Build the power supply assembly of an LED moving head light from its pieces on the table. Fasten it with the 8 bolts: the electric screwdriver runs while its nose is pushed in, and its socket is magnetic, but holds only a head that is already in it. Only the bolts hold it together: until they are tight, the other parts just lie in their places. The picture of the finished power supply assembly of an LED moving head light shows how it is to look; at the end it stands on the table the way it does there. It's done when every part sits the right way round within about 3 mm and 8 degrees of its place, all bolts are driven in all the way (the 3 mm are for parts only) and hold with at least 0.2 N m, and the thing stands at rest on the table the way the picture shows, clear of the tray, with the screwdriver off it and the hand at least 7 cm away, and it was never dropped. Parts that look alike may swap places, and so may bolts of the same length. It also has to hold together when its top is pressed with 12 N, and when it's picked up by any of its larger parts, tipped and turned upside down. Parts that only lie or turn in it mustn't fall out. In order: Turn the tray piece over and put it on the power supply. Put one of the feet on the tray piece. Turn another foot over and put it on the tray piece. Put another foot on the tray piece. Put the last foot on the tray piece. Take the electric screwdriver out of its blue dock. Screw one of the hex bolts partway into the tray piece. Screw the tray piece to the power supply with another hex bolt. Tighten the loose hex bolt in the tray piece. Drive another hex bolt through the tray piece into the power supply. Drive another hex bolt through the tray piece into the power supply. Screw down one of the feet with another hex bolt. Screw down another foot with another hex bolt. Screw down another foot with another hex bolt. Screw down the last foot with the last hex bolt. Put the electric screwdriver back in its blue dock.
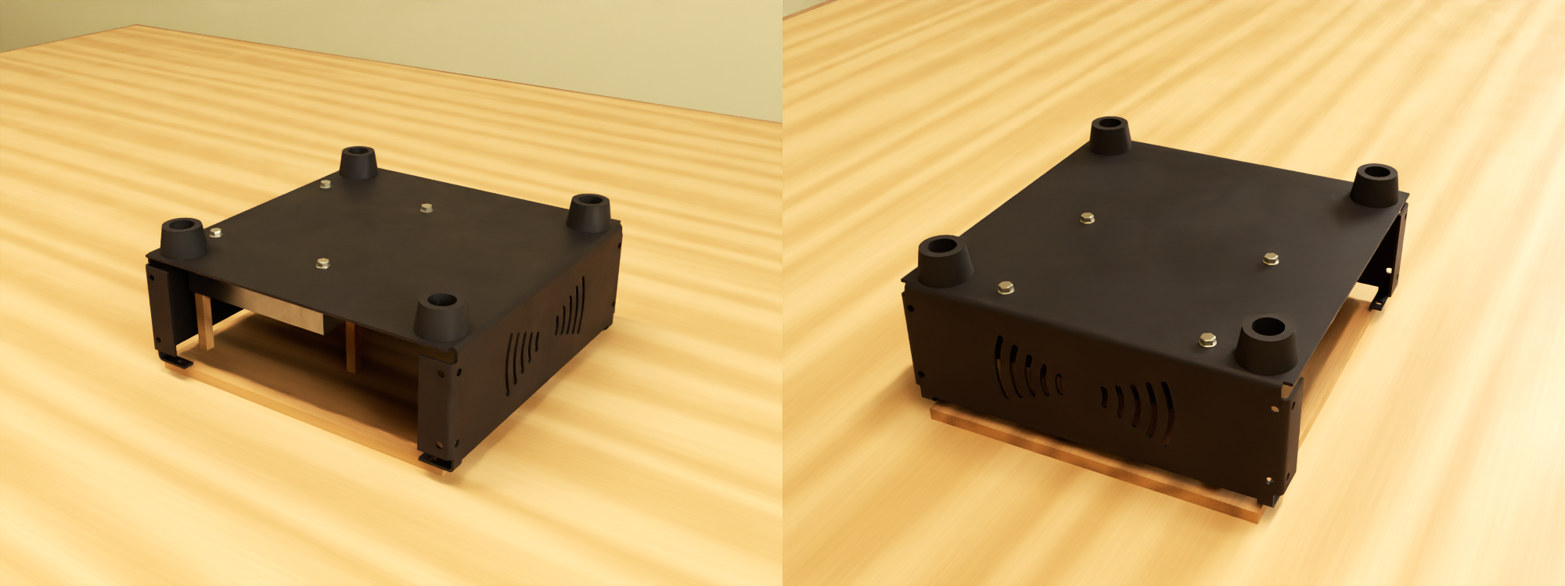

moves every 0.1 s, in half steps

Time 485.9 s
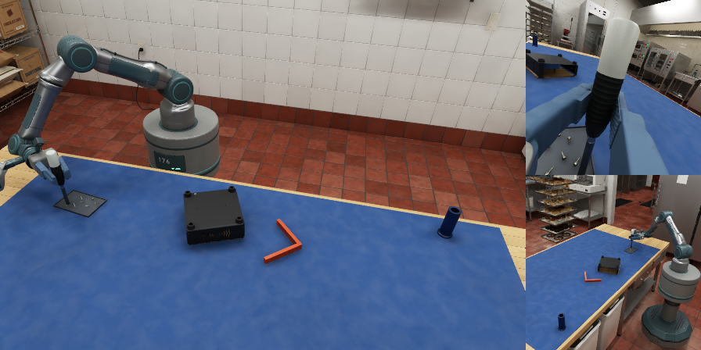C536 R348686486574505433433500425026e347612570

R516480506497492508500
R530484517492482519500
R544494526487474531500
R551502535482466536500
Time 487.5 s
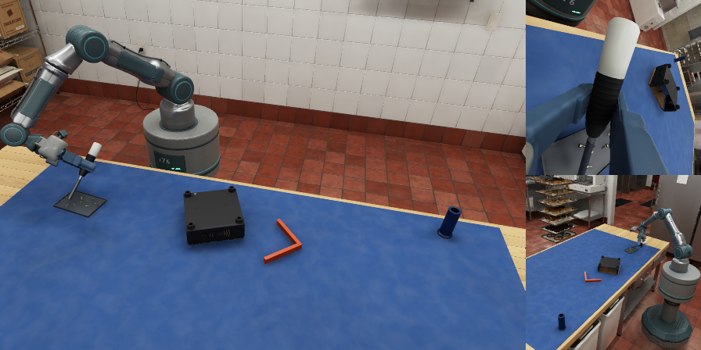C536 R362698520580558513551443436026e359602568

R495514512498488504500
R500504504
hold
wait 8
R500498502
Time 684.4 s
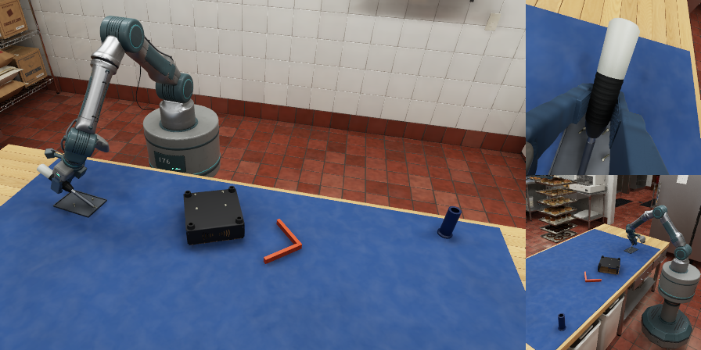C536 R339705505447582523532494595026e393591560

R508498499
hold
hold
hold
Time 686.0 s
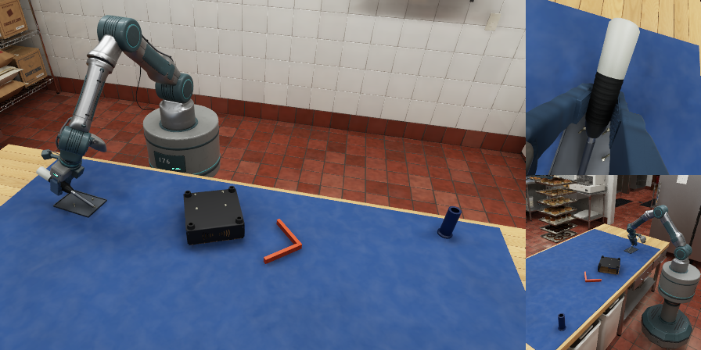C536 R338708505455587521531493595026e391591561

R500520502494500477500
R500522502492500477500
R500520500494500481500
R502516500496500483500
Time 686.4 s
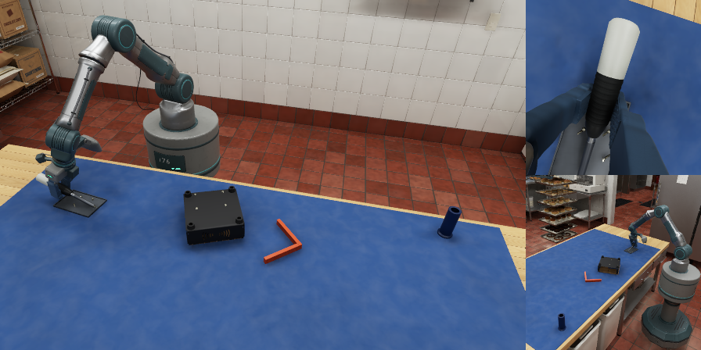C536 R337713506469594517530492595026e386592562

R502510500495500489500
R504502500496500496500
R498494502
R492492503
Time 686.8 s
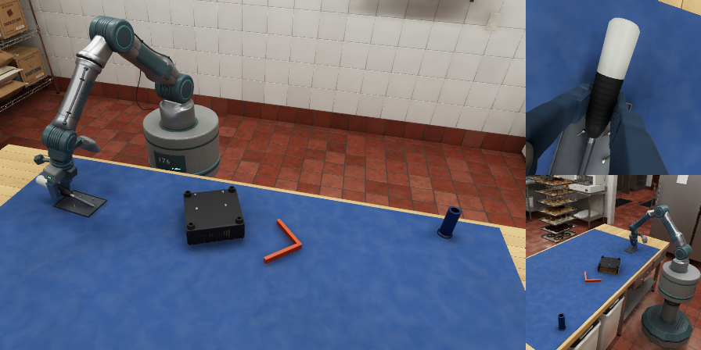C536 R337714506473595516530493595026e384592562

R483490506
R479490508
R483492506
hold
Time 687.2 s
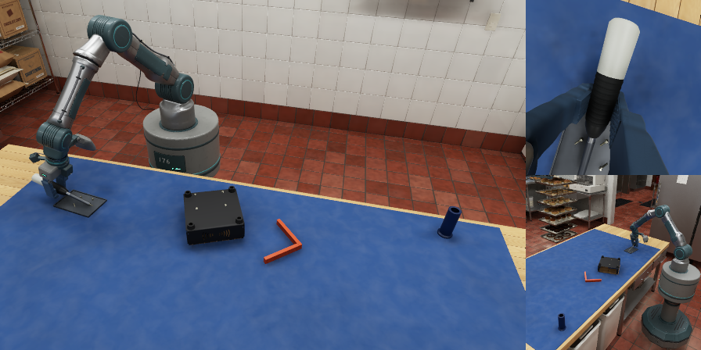C536 R333713507473595516530493595026e382592563

hold
hold
hold
hold
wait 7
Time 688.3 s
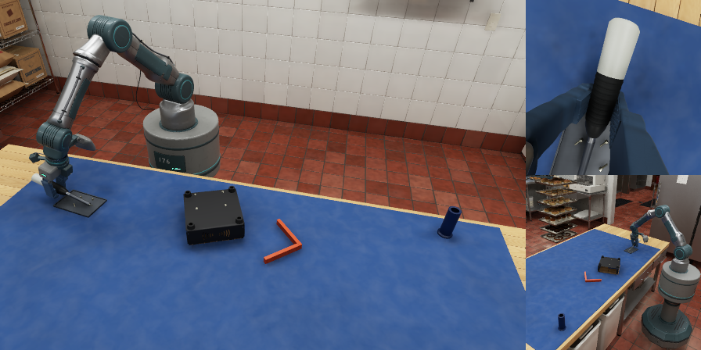C536 R333713507473595516530493595026e382592563

hold
hold
hold
hold
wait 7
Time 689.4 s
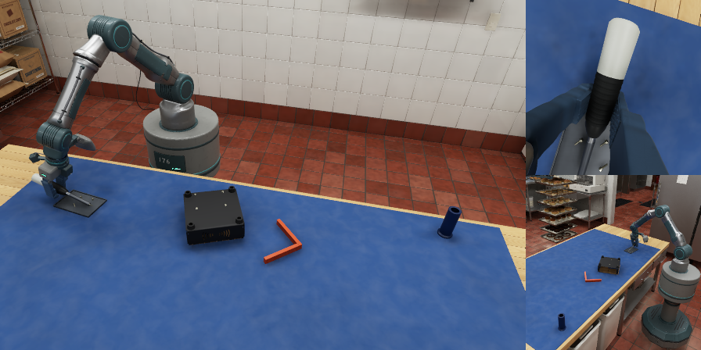C536 R333713507473595516530493595026e382592563

R504482504500502498500
R505462509500504498500
R524452521499518494500
R551458537497536488500
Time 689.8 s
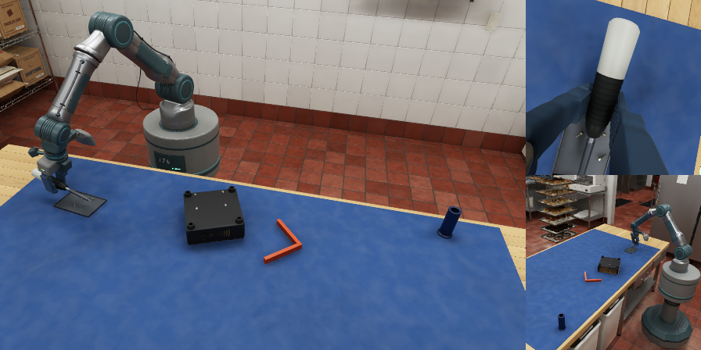C536 R333709508475595517532492594026e383589566

R574460546498548484500
R586458549500554482500
R594454546502554478500
R600450542504554476500
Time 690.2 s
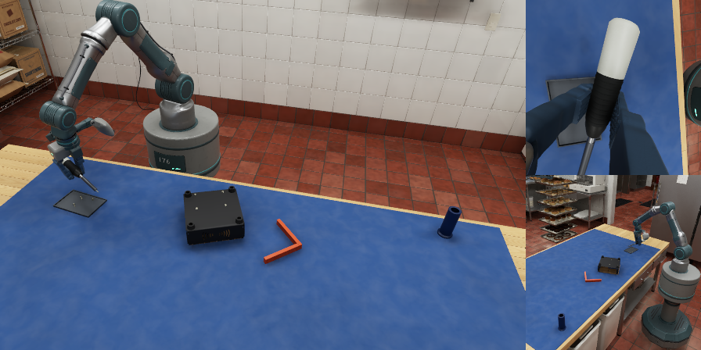C536 R351700518495598521566487574026e388581574

R607450537506554477500
R609454531506552477500
R612462525508552477500
R613468519511552475500
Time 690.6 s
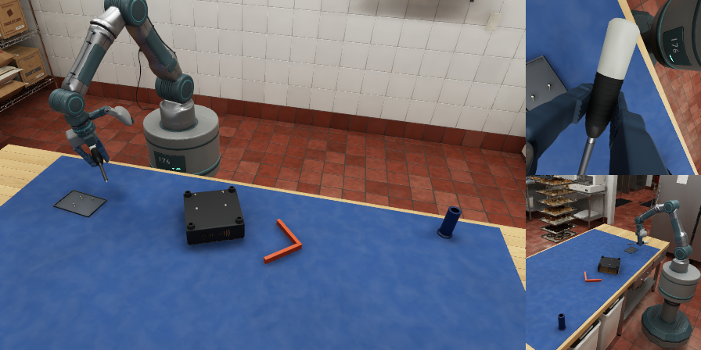C536 R374691525519596522586473543026e393576582

R613474511513552475500
R614480507513552475500
R616478502515552473500
R615472497519552474500
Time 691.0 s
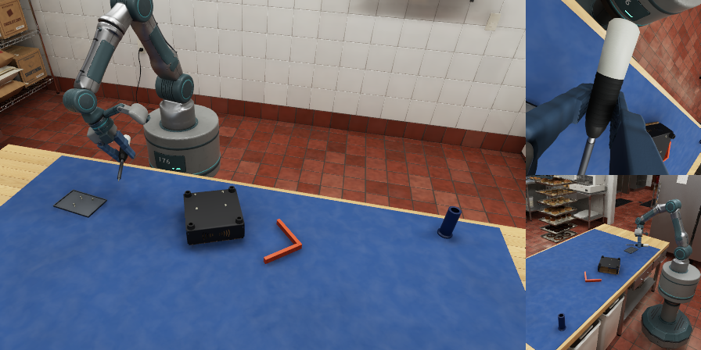C536 R398687526544588518589455505026e397573585

R612468489523550474500
R606466485523548472500
R601462478525546472500
R593456475527546471500
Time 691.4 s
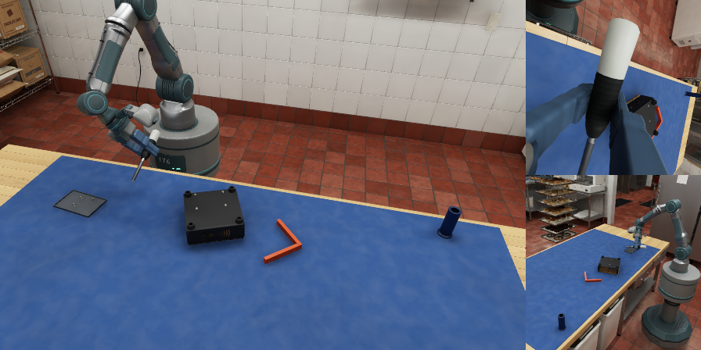C536 R420680522565575513574442467026e400573585

R587454471531544471500
R580452466533542471500
R572452459533540469500
R563450454533538467500
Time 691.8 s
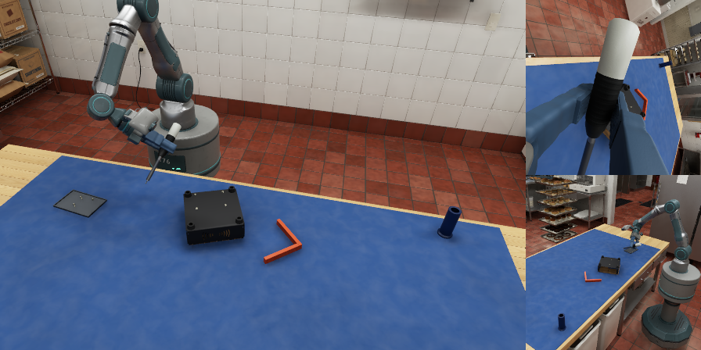C536 R437671515582558505546441433026e402574582

R555454451535536467500
R549460451537534468500
R543468452538532466500
R537474451536532463500
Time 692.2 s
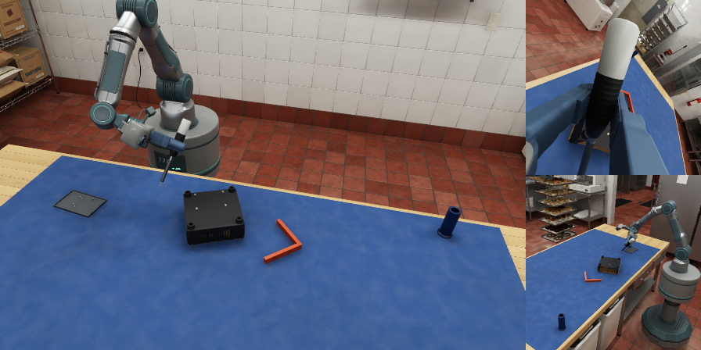C536 R448663504593536496514455412026e402577576

R531482449536530463500
R525490450538530464500
R521496454538528464500
R517500455534526465500
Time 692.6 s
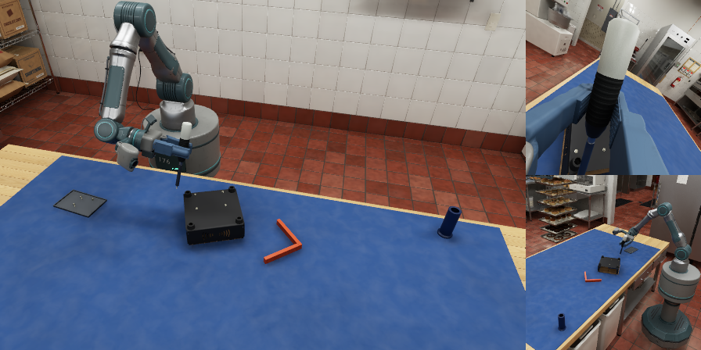C536 R454661493597514482485481403026e402582568

R512502463527520473500
R507504475520514480500
R503502488511508489500
hold
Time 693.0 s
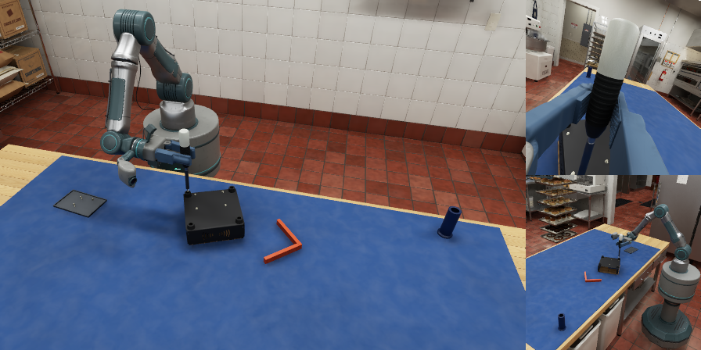C536 R456662487596502472472499404026e403586563

hold
hold
hold
hold
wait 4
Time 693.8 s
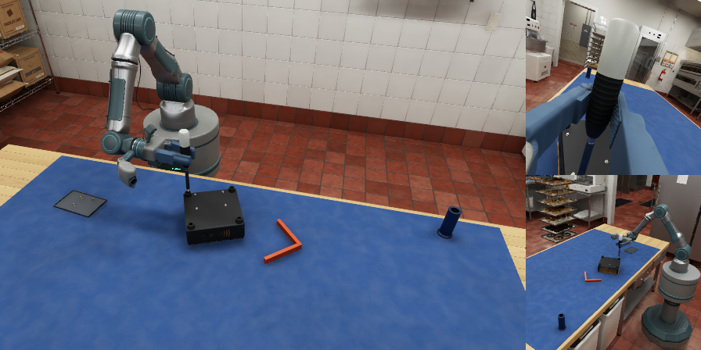C536 R456662487596502472472499404026e403586563

hold
hold
hold
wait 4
R498498504
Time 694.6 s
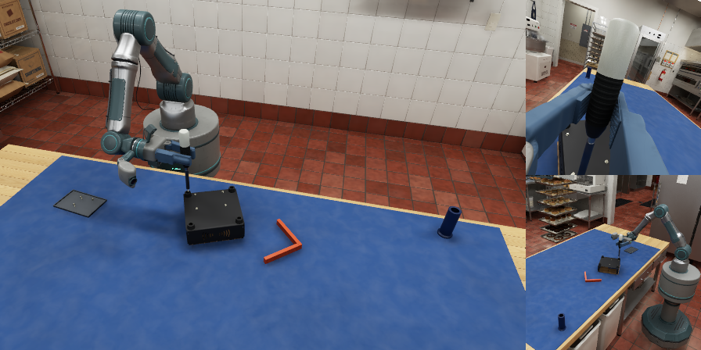C536 R456662487596502472472499404026e403586563

R495502506
R495504506
R497504506
R499504506
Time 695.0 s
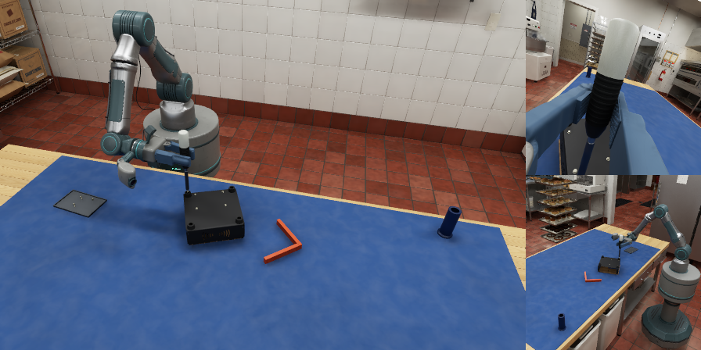C536 R455663488596502472472499404026e402587563

R499506506
R500506504
R500504504
hold
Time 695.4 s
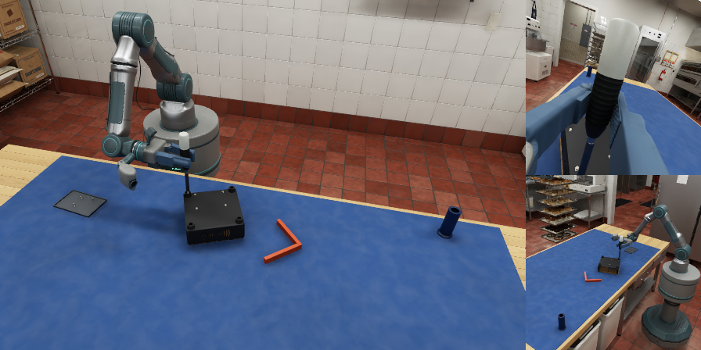C536 R455665488596502472472499404026e402588562

R500500502
hold
R500500502
hold
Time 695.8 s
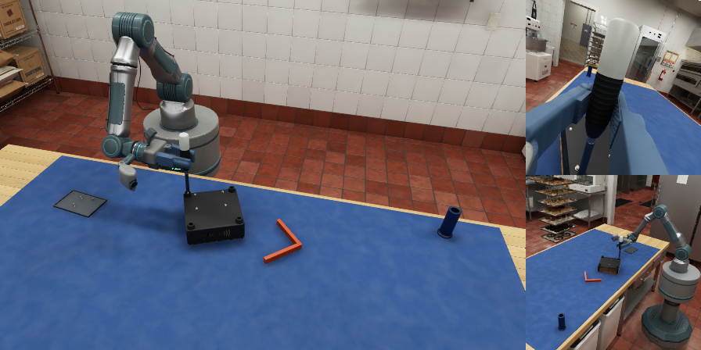C536 R455666488596502472472499404026e402588561

R500500502
R500500502
R500496502
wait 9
R500498502
hold
R500500502
R500496502
hold
hold
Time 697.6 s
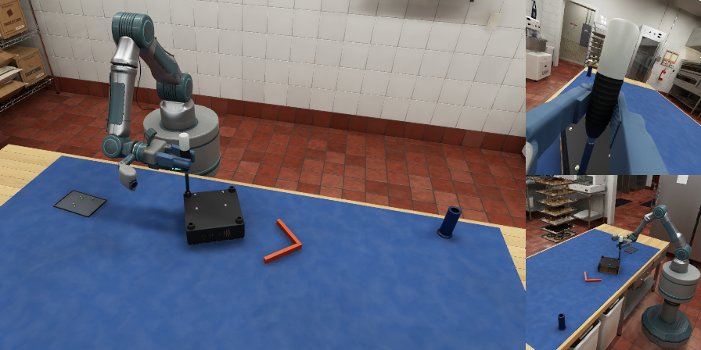C536 R455666488596502472472499404026e402588561

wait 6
R500494504
hold
R498494500
hold
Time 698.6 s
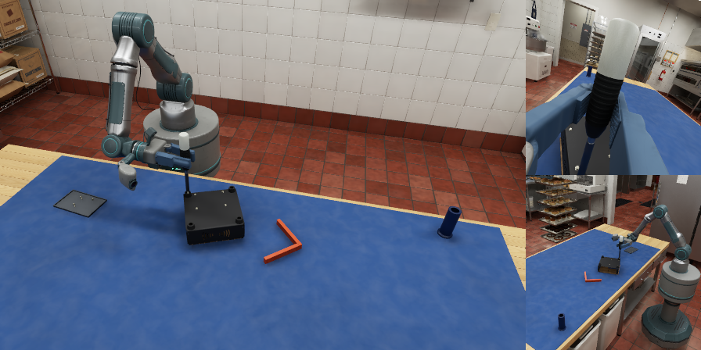C536 R455665488596502472472499404026e402588561

R498498500
R500500502
hold
R500500502
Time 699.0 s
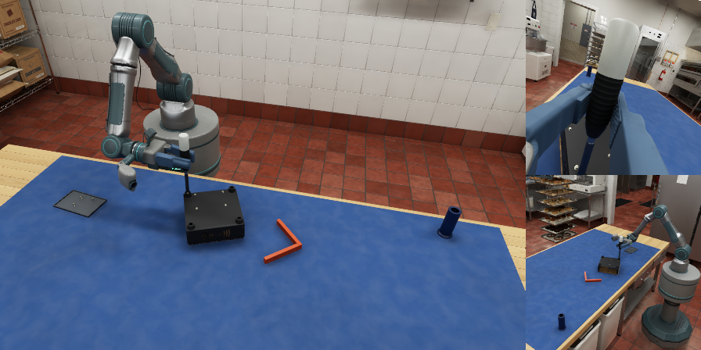C536 R455666488596502472472499404026e402588561

R500500502
R500500502
R500500504
hold
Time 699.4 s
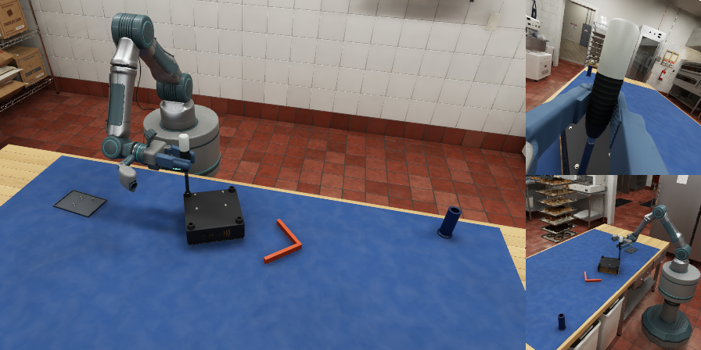C536 R455666488596502472472499404026e402588561

R500498502
hold
hold
hold
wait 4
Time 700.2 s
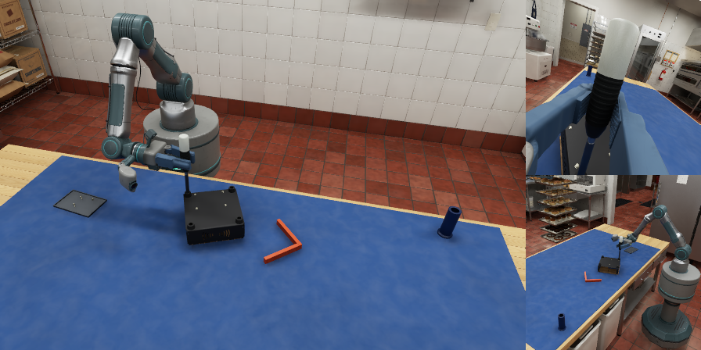C536 R455667488596502472472499404026e402589561

R500498502
hold
hold
R500498500
hold
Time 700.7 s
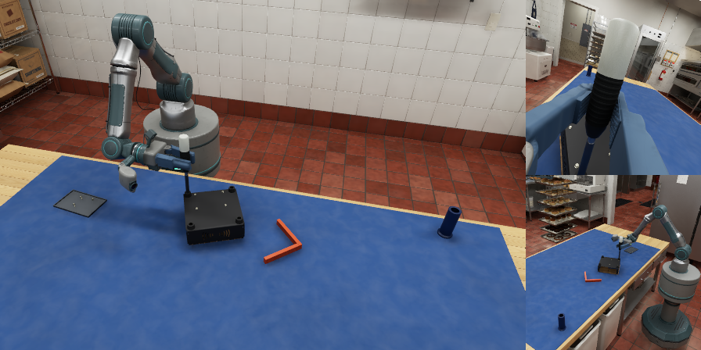C536 R455667488596502472472499404026e402589560

R500498500
R502498502
hold
R502498504
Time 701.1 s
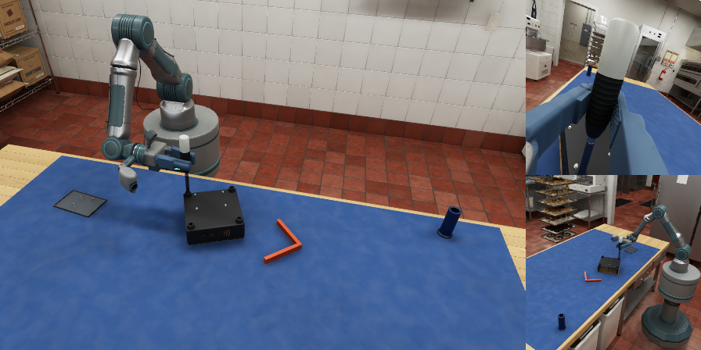C536 R455667488596502472472499404026e402589560

R499498506
hold
R498498504502500498500
hold
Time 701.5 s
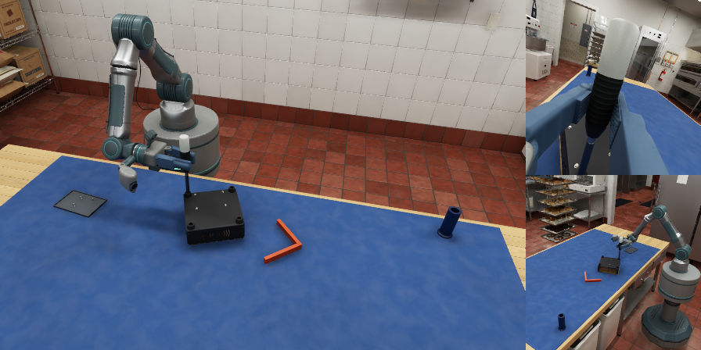C536 R455667488596501472472499404026e402589560

R498498502
R498498502
R498498500
R500498500
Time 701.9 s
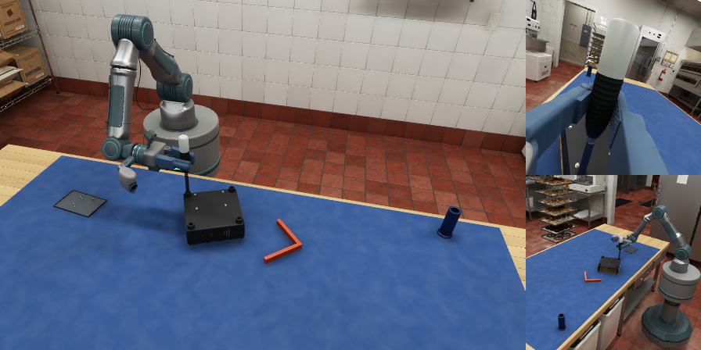C536 R455667488596501472472500404026e402589560

R502496500
hold
R502496504
hold
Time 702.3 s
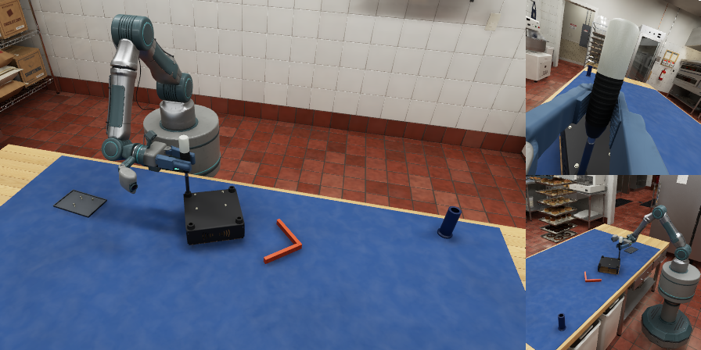C536 R455667488596501472472500404026e402589560

R500498504
R500498504
R498498504
hold
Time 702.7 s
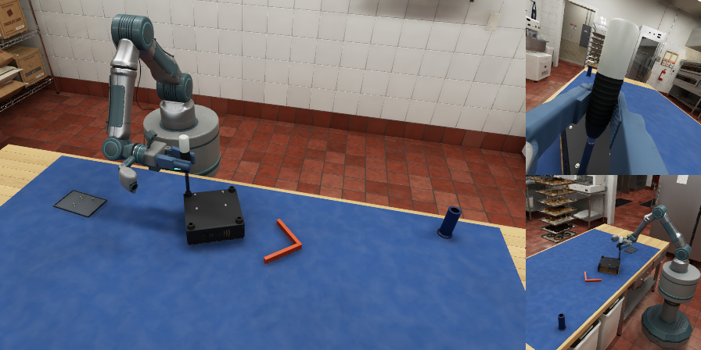C536 R455667488596501472472500404026e402589560

R498498502
R498498500
hold
R500498502
R502498502
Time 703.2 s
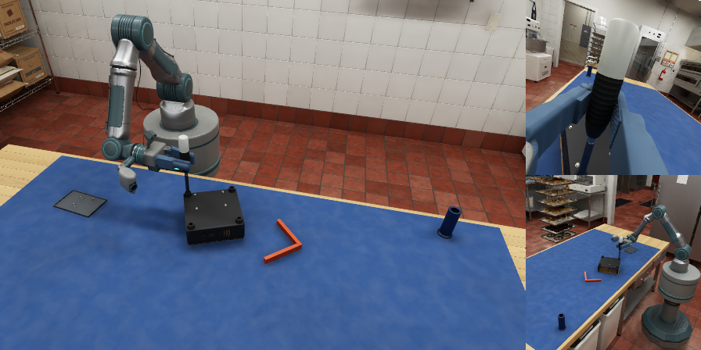C536 R455667488596501472472500404026e402589560

hold
hold
hold
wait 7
R500496502
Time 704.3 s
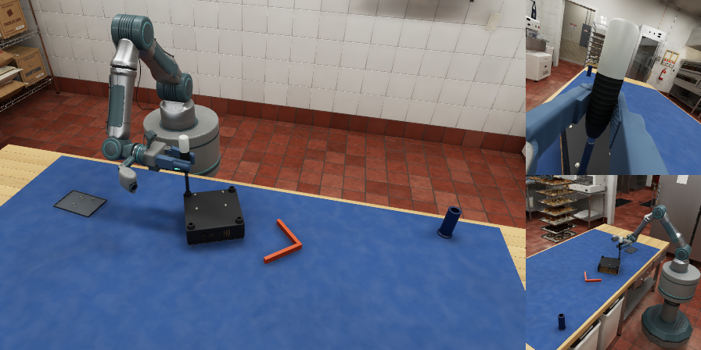C536 R455667488596502472472500404026e402589560

R502496502
R502496500
R502496502
hold
